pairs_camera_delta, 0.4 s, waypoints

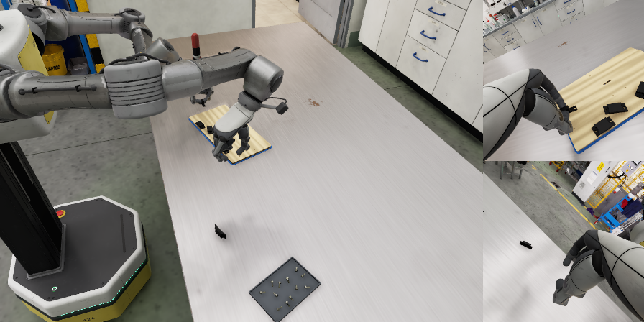R -25 -12 967, 0 74 67, -86 35 -38, 16, tips 16 28 122, 18 73 123, 7 47 80, -11 43 71. L -146 -217 1321, 9 85 52, -89 30 -33, 0, tips 18 -41 122, 19 -60 124, 7 -49 68, -11 -46 60. Base. Camera 794, 0 -74 -67

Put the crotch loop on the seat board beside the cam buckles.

R: position x=+0 y=+0 z=+0 rotation rx=-0.1 ry=+0.0 rz=+0.0 grip=+1 thumb thumb_x=+0 thumb_y=+0 thumb_z=+0 middle middle_x=+0 middle_y=+0 middle_z=-1 ring ring_x=+0 ring_y=+0 ring_z=+0 | L: position x=+53 y=+67 z=-47 rotation rx=-0.1 ry=-3.5 rz=-3.4 grip=+1 thumb thumb_x=+0 thumb_y=-10 thumb_z=-4 index index_x=+2 index_y=+8 index_z=-5 middle middle_x=+0 middle_y=+0 middle_z=+0 ring ring_x=+0 ring_y=+1 ring_z=+0 | base forward=+0 left=+0 turn_left=+0.0
